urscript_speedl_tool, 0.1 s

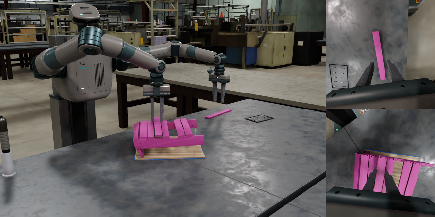R -34 458 1618, 0 100 0, 100 0 5, 29. L 348 488 2134, 0 100 0, -73 1 68, 48. Base. Camera 582, 0 24 97, 100 1 0

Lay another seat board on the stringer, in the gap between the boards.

speedl(in_tool([0.000, 0.000, 0.000, 0.00, 0.00, 0.00]), a=5) # right
rq_move(254) # right
speedl(in_tool([0.000, 0.000, 0.000, 0.00, 0.00, 0.00]), a=5) # left
rq_move(159) # left
set_base([0.000, 0.000, 0.00])
